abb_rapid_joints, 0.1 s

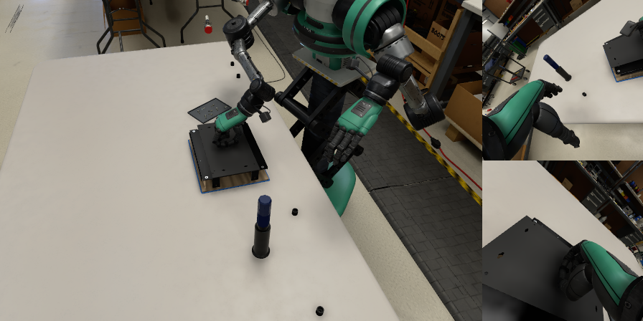R joints 75 -7 -88 69 26 -89 95, 539 132 57, 7 -2 -100, 95 -30 7, 0, tips 17 38 106, 19 57 109, 7 45 62, -10 43 56, -22 41 51. L joints -7 44 48 130 58 -98 7, 369 450 217, 0 0 -100, -99 -11 0, 96, tips 15 12 123, 21 -106 124, 4 -106 125, -13 -107 122, -28 -104 102. Torso joints 230. Base. Camera 965 905 819, -39 -62 -68, -85 53 1
T_ROB_R: MoveAbsJ [75.0,-6.6,-87.6,69.0,25.8,-89.3,94.6], vmax, fine, tool0;
T_ROB_R: g_MoveTo 0.0;
T_ROB_R: Set_thumb [17.5,38.5,106.3];
T_ROB_R: Set_index [18.6,56.6,108.6];
T_ROB_R: Set_middle [6.6,44.9,62.4];
T_ROB_R: Set_ring [-10.4,43.2,56.0];
T_ROB_R: Set_little [-22.2,41.4,50.8];
T_ROB_L: MoveAbsJ [-7.1,43.8,48.4,130.4,57.9,-97.7,6.7], vmax, fine, tool0;
T_ROB_L: g_MoveTo 96.0;
T_ROB_L: Set_thumb [15.1,12.0,123.1];
T_ROB_L: Set_index [21.1,-105.7,124.2];
T_ROB_L: Set_middle [4.0,-106.2,125.3];
T_ROB_L: Set_ring [-12.5,-106.9,121.5];
T_ROB_L: Set_little [-28.1,-104.4,102.2];
Set_torso [230.0];
Set_base [0.0,0.0,0.0];

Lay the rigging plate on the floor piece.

T_ROB_R: MoveAbsJ [74.8,-6.8,-87.7,68.8,25.5,-89.2,94.7], vmax, fine, tool0;
T_ROB_R: Set_thumb [20.3,59.3,89.5];
T_ROB_R: Set_index [22.8,36.8,93.4];
T_ROB_R: Set_middle [6.6,44.9,62.3];
T_ROB_R: Set_ring [-10.5,43.4,55.8];
T_ROB_R: Set_little [-21.8,41.4,50.7];
T_ROB_L: MoveAbsJ [-7.1,43.7,48.5,130.5,57.9,-97.8,6.6], vmax, fine, tool0;
